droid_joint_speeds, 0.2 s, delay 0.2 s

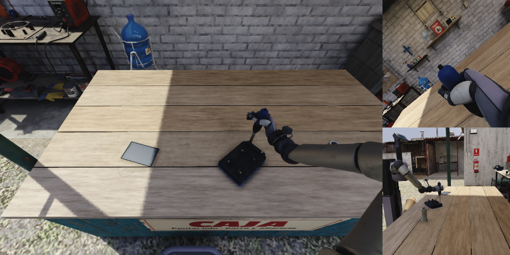R joints 117 54 14 96 -73 52 93, 584 -232 196, 50 87 1, 87 -50 -6, 0, tips 12 40 101, 17 38 103, 4 39 102, -10 41 100. Torso joints 754. Base. Head 0 50. Camera 126 -2 663, 64 0 -76, 0 -100 0

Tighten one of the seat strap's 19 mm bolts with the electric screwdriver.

[0.00, 0.00, 0.00, 0.00, 0.00, 0.00, 0.00, 1.00, 0.000, 0.000, 0.000, 0.000, 0.000, 0.000, 0.000, 0.000, 0.000, 0.000, 0.000, 0.000, 0.000, 0.000, 0.000, 0.00, 0.00, 0.00]
